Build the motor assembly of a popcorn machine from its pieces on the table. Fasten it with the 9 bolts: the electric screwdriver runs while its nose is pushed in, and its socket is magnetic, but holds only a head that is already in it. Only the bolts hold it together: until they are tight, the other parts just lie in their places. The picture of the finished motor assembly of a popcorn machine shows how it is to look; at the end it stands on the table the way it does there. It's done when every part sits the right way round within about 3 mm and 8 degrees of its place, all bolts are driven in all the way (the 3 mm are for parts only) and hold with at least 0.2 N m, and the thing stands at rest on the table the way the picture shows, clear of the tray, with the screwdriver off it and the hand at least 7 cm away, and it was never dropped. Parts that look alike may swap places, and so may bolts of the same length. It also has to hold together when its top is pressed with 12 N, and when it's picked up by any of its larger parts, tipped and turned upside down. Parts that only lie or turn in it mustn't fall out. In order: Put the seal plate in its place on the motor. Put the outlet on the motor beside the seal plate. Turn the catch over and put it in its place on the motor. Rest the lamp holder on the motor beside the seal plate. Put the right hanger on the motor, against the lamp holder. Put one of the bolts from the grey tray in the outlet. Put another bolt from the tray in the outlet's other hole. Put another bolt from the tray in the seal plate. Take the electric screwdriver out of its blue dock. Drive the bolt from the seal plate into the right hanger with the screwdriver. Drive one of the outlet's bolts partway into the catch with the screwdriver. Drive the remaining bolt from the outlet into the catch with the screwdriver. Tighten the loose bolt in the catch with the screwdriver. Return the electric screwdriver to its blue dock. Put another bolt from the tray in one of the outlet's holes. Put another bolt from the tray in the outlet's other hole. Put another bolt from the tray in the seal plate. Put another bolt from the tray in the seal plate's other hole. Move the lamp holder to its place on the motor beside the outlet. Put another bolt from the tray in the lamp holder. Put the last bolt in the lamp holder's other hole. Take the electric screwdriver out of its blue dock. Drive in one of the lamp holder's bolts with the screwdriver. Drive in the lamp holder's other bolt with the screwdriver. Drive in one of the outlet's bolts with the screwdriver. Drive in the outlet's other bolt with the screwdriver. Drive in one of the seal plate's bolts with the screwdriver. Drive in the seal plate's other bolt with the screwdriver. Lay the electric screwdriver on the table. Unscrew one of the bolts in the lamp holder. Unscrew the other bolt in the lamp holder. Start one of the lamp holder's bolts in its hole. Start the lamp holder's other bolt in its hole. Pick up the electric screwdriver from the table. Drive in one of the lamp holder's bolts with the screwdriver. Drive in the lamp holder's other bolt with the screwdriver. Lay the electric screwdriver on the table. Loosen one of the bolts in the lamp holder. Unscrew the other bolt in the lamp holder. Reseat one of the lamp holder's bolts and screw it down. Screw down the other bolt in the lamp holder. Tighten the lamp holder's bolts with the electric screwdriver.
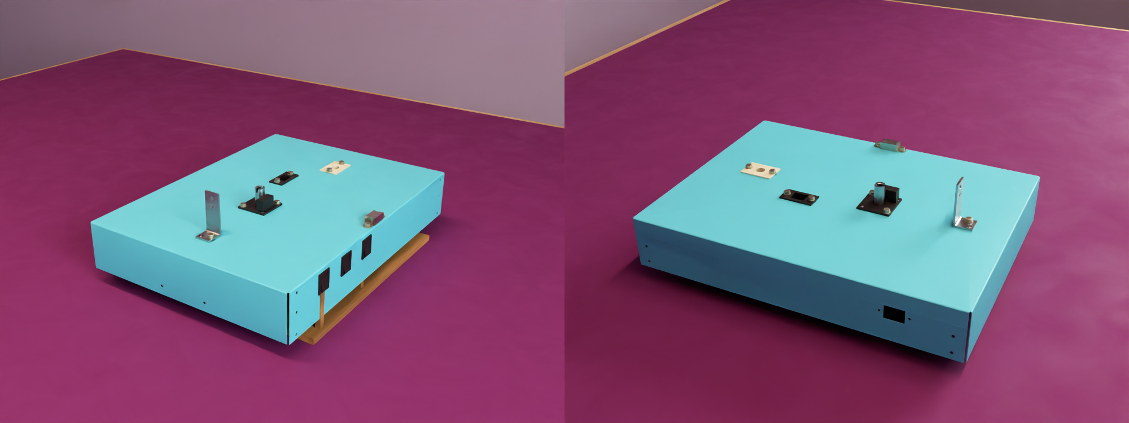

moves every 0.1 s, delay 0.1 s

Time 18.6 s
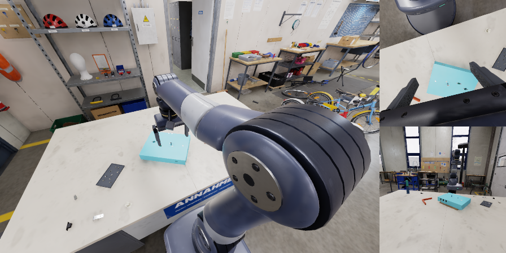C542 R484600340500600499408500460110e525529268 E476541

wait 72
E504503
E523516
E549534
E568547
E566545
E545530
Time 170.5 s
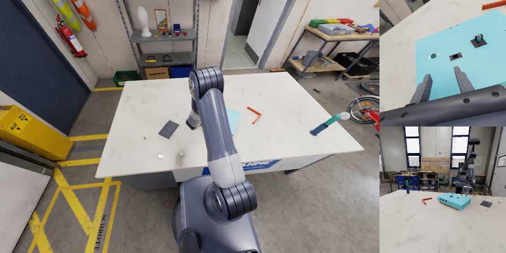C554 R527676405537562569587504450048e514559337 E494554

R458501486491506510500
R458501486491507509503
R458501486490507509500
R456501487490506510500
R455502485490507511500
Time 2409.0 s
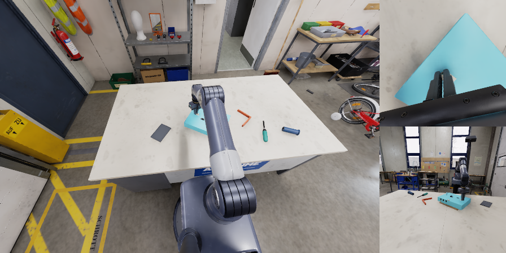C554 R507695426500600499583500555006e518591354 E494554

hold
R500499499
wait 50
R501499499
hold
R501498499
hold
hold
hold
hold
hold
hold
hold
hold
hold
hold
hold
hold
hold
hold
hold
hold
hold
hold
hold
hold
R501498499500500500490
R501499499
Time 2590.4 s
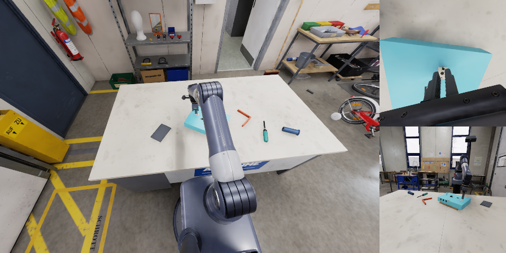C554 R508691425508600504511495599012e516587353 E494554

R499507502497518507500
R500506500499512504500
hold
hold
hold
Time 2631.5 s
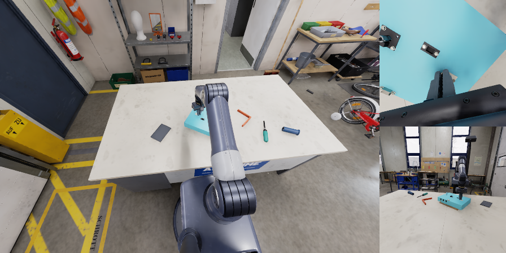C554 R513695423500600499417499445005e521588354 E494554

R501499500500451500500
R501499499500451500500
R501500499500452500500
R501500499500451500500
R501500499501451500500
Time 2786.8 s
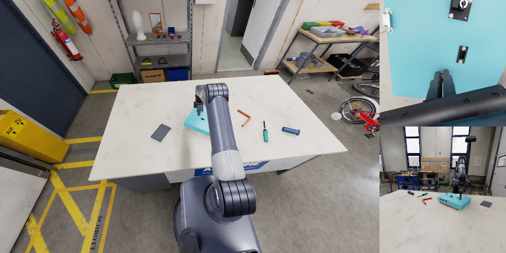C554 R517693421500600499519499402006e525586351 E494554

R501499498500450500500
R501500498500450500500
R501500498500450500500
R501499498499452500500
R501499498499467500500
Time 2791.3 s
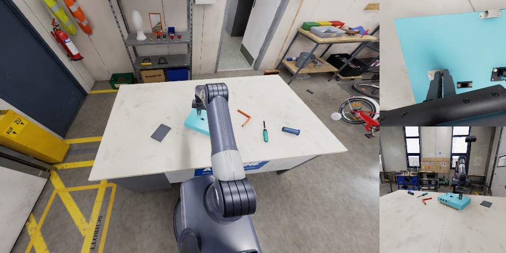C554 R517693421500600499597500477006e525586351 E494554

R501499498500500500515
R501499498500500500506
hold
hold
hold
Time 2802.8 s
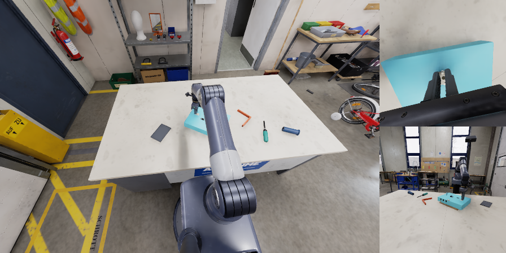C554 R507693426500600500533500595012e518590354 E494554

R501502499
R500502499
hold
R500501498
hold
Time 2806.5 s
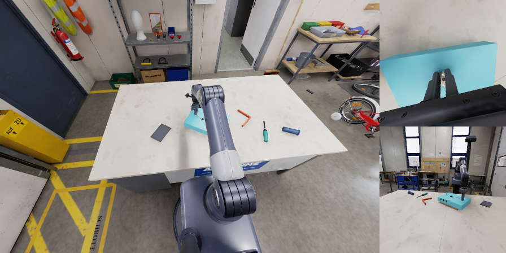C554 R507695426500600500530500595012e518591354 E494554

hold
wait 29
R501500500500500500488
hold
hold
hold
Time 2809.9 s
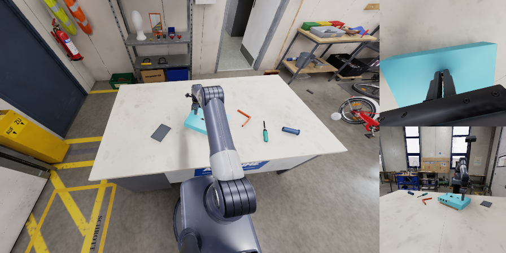C554 R507695426500600500530500595006e518592354 E494554

hold
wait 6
R501499499501499500500
R500499499501483500500
R500499499500463500500
R500499499500453500500
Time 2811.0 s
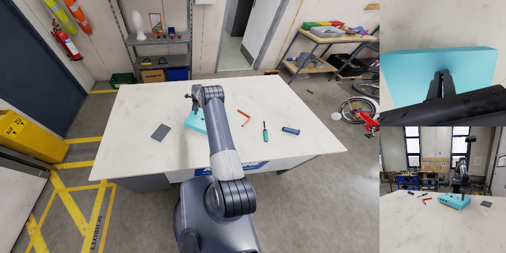C554 R507695426500600500512500599006e518591354 E494554

R500499499500450500500
R500499499500450500500
R500499499500450500500
R500499499500450500500
R500500499500451500500
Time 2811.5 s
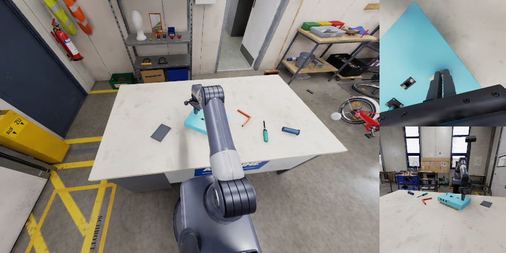C554 R507695426500600500420500561006e518591354 E494554

R500499499500450500500
R500499499500449500500
R500499499500451500500
R500499499499451500500
R500499499499450500500
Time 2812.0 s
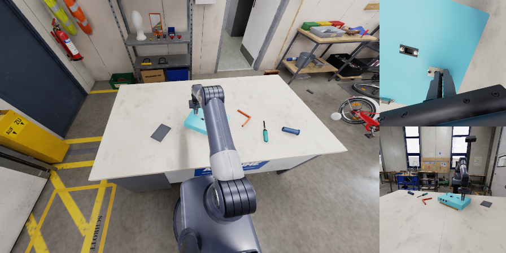C554 R507695426500600499404499471006e518592354 E494554

R500499500500450500500
R500499499500451501500
R500499499500450501500
R500499499500450500500
R499499500500450500500
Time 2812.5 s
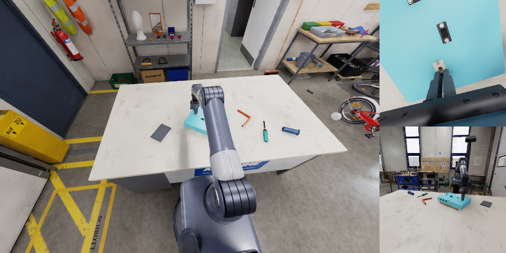C554 R507695426499600498460498409006e518592354 E494554

R500499499500450500500
R500499499501450501500
R500499499500450501500
R500499499500451500500
R500499499500467500500
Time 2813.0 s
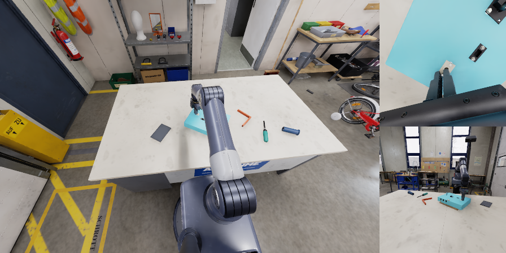C554 R507695426500600498551498414006e518592354 E494554

hold
R500499499500498501500
hold
hold
hold
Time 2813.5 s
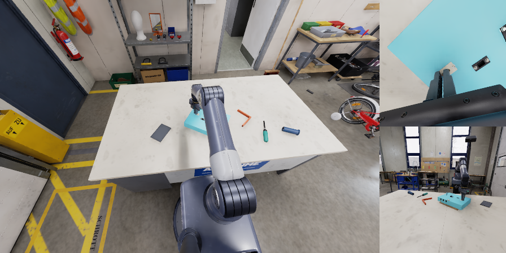C554 R507695426500600499567499426006e518592354 E494554

hold
hold
R500499499500500500515
R500499499500500500506
hold
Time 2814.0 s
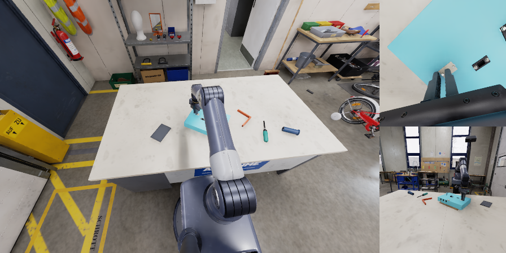C554 R507695426500600499567499426017e517592354 E494554

hold
R501499499500508500500
R501499499500527500500
R500499499500544500500
R500499499500550500500
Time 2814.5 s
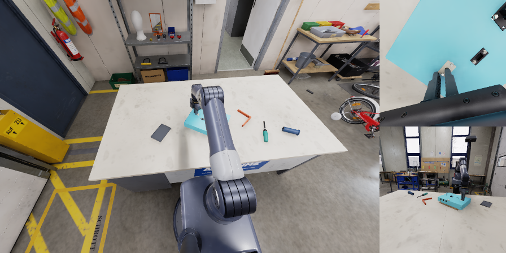C554 R507695426500600498544499410012e518592354 E494554

R501499500500549500500
R501499500500550500500
R500499499500549500500
R500499498500550500500
R501499499500549500500
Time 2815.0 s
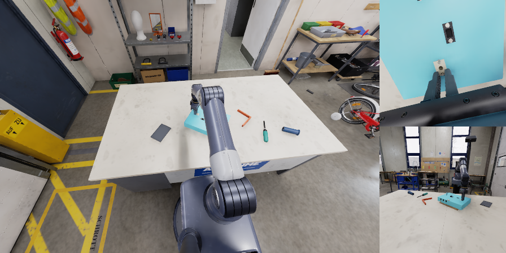C554 R507695426499600499445499417012e518592354 E494554

R501499500500550500500
R501499500500550500500
R501499499500549500500
R501499499500550500500
R500499499500550500500
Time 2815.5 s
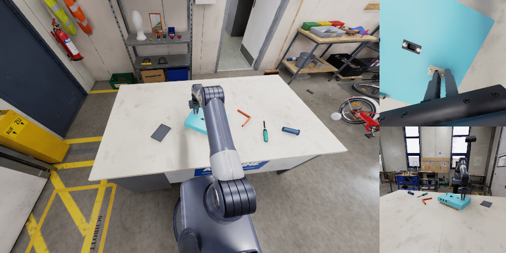C554 R507695426499600499400499496012e518592354 E494554

R500499499500550500500
R500499499500549500500
R500500499500549500500
R500500499500550500500
R501499499501549500500
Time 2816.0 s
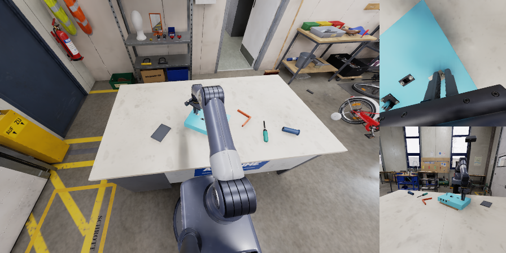C554 R507695426499600499439500579012e518592354 E494554

R501499499501550500500
R501499499500550500500
R501500499500550500500
R501499499500542500500
R500499499500523500500
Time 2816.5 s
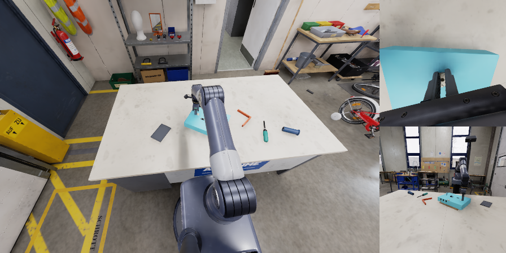C554 R507695426500600500525500597012e518591354 E494554

hold
hold
hold
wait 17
R501499499500500500488
hold
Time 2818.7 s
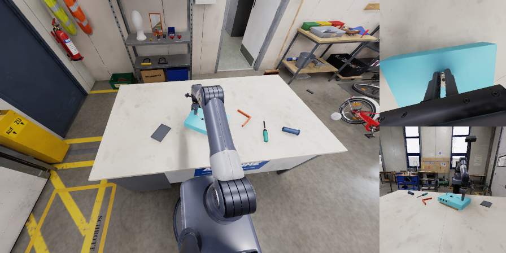C554 R507695426500600500530500595012e517591354 E494554

hold
hold
hold
hold
hold
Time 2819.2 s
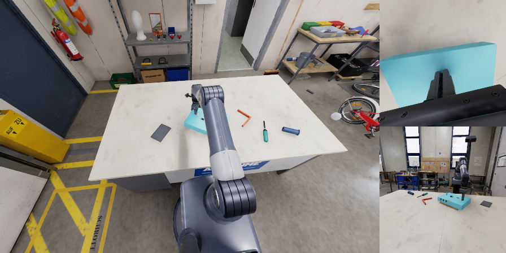C554 R507695426500600500530500595005e518591354 E494554

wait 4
R500499499500499500500
R500499499500483500500
R500499499500463500500
R501499499500453500500
R501499499500451501500
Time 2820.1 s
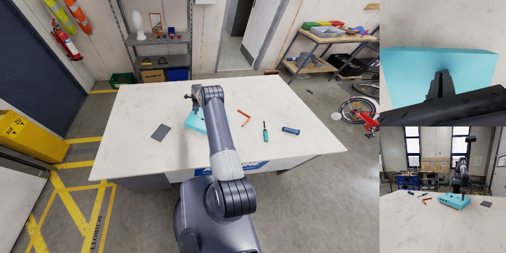C554 R507695426501600500503500600005e517591354 E494554

R501499499500450501500
R501499499500451500500
R501499499500451499500
R501499499500450500500
R500499499500449500500
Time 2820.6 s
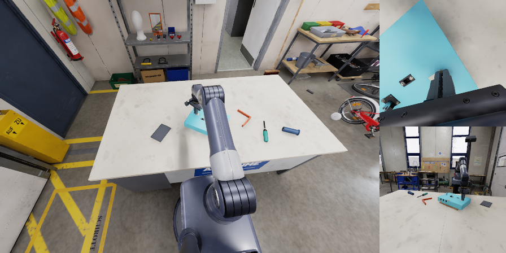C554 R507695426499600500415500553005e518591354 E494554

R500499499500451500500
R500499499500451500500
R500499499500450500500
R500499499500451500500
R500499499500450500500
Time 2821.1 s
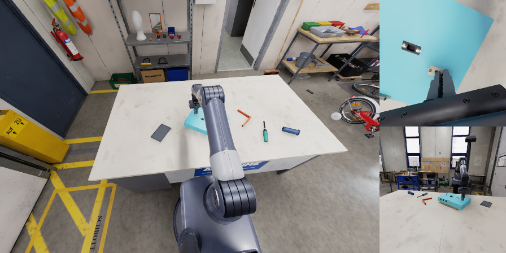C554 R511693424499600499404499471005e521590352 E494554

R500499499500449500500
R500499500500450500500
R501499500500450500500
R501499500500450500500
R501499500500451500500
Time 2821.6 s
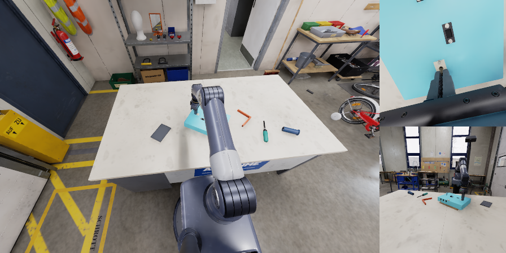C554 R507695426500600498478498403005e518592355 E494554

R500499500501450500500
R500499500501450501500
R500499500500451500500
R501499500500467500500
R501499500501488500500
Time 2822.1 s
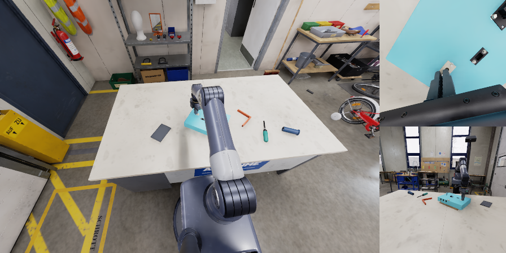C554 R507695426501600498564498423005e517592355 E494554

hold
hold
hold
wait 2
R500499500500500500514
R501499500500500500507
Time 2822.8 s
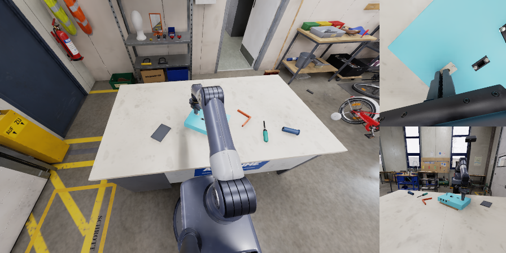C554 R507695426501600499567499426005e518592355 E494554

R501500499
hold
R500499499500507500500
R500499499500525500500
R500499499500542500500
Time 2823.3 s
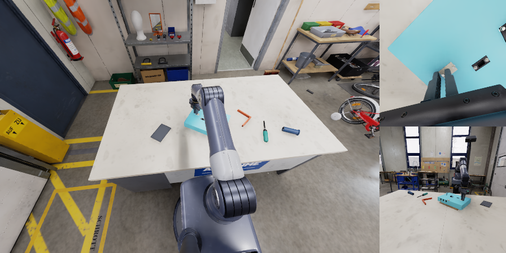C554 R507695426501600498564498423012e518592355 E494554

R501499499501550500500
R501499499501550500500
R501499499500550500500
R500499499500549500500
R500499499500549500500
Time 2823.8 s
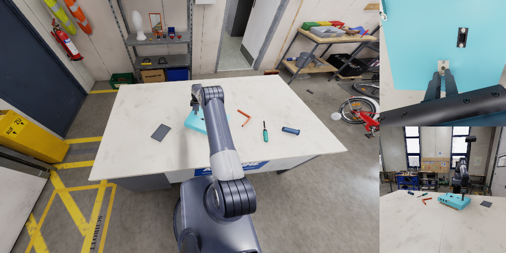C554 R507695426500600499472499404012e518592354 E494554

R500499499500550500500
R501499499500550501500
R501499499500550500500
R501499499500551500500
R500500499500550500500
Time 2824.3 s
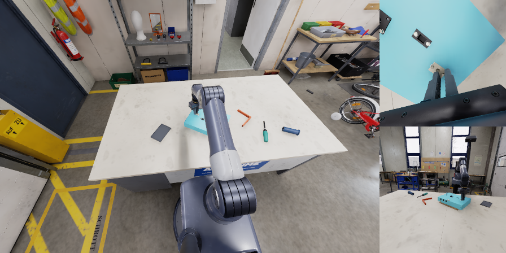C554 R507695426500600499406499467012e518592354 E494554

R500499500501550500500
R500499500501550500500
R500499499500550500500
R501500499500549500500
R500500500500549500500
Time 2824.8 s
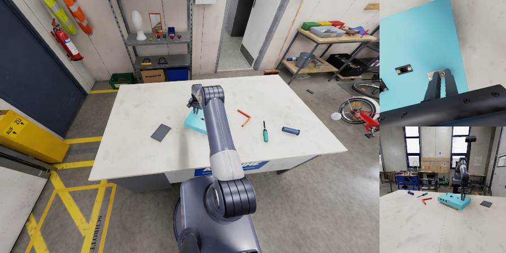C554 R507695426500600500413500550012e518592354 E494554

R500499499500550500500
R500499499500550500500
R501499499501550500500
R500499499501550500500
R500498499500543500500
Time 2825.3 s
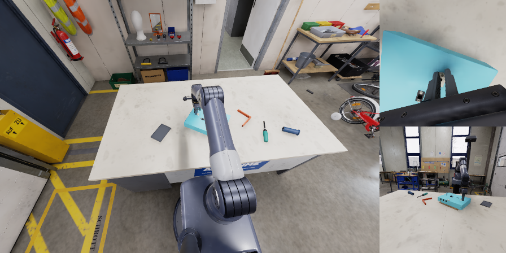C554 R507695426500600500491500600012e518592354 E494554

R500499499500524500500
hold
hold
hold
hold
hold
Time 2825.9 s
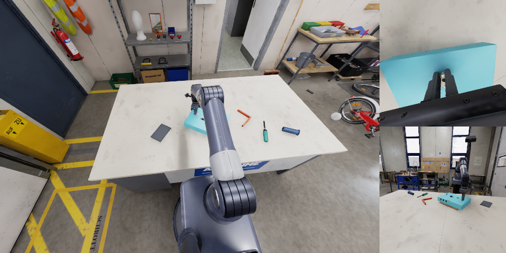C554 R507695426501600500530500595012e517592354 E494554

hold
hold
hold
hold
hold
hold
hold
hold
hold
hold
hold
hold
hold
hold
hold
R501499499
R502499499
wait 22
R501499499500500501488
hold
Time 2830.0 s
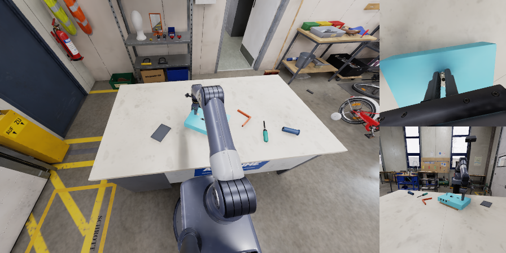C554 R507695426500600500530500595008e518591354 E494554

hold
hold
hold
hold
hold
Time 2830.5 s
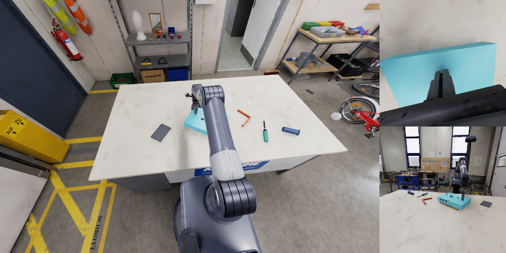C554 R507695426500600500530500595005e518591354 E494554

hold
hold
hold
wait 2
R501500500500492499500
R500499500500473500500
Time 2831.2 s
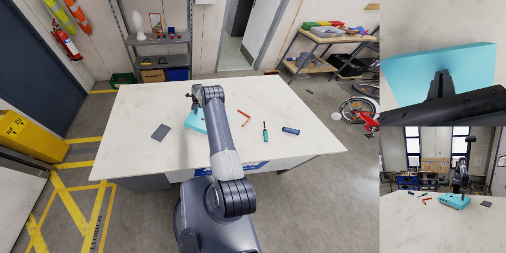C554 R507695426500600500529500596005e518591354 E494554

R500499499501457500500
R501499499501451500500
R501499499500450500500
R501499499499450500500
R501499499500450500500
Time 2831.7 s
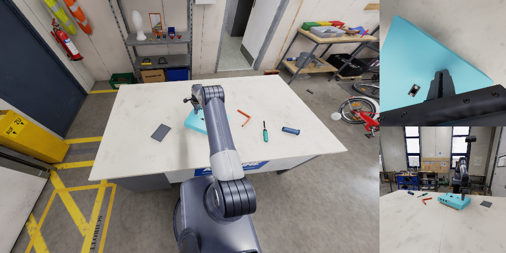C554 R507695426500600500441500581005e518591354 E494554

R501499499500450500500
R501499499500451500500
R501499499500451500500
R501499499500450500500
R501500499500450500500
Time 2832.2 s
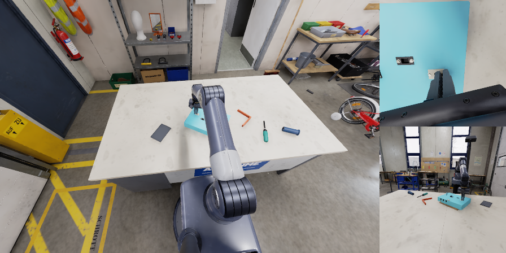C554 R507695426499600499400499498005e518591354 E494554

R501500499500451500500
R501500499500451500500
R501500499500450499500
R501500499500450499500
R501500499500450500500
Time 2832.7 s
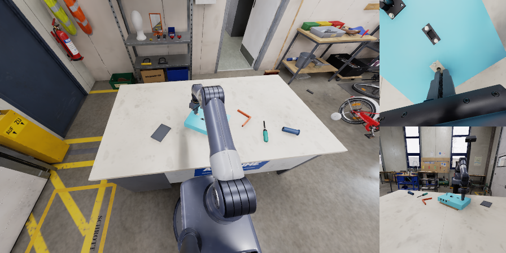C554 R507695426500600499443499418005e518592354 E494554

R501500499500450500500
R501501499500450500500
R501500499500451500500
R501500499500451500500
R501500499500450500500
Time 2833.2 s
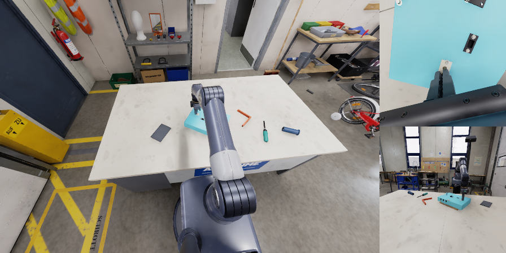C554 R507695426500600498524499403005e518592355 E494554

R502500499500457500500
R502500499501477500500
hold
hold
R501500499500500499500
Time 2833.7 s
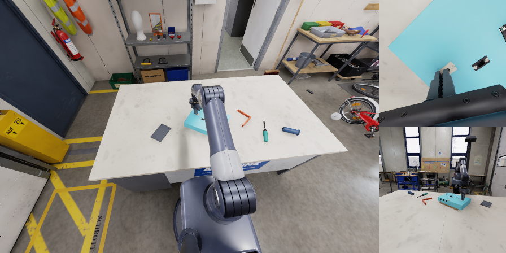C554 R507695426500600499567500426005e518591354 E494554

hold
hold
hold
hold
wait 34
R502500499500500500515
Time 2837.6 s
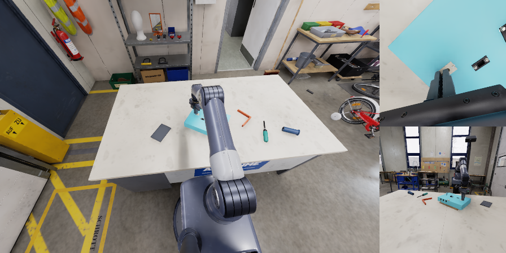C554 R507695426500600499567499426005e518591354 E494554

R502500499500500500508
hold
R500500500
hold
hold
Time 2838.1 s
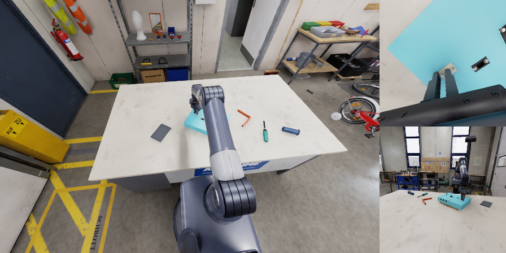C554 R508695426500600499567499426013e518592354 E494554

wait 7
R500499499
hold
R500500499
R500501499
R500501499
hold
R500502499
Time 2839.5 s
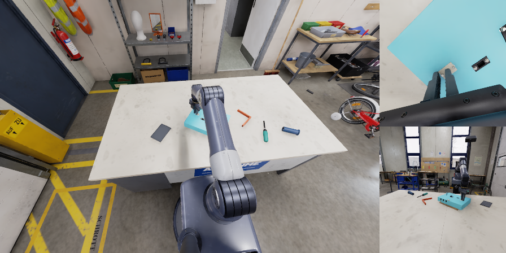C554 R507695426501600499567499426013e518592354 E494554

hold
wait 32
R501503499
R501505499500500501500
R501507499500500502500
R501508499501500502500
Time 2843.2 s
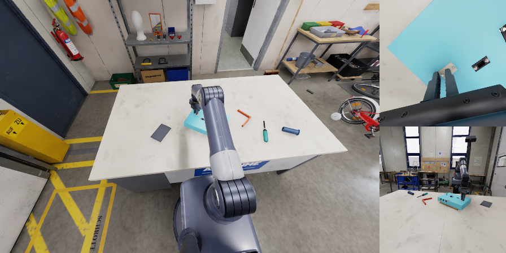C554 R507695426500600499567499426013e518592355 E494554

hold
R501508499499500502500
R500508499497500502500
R500509499497500501500
R500509499498500499500
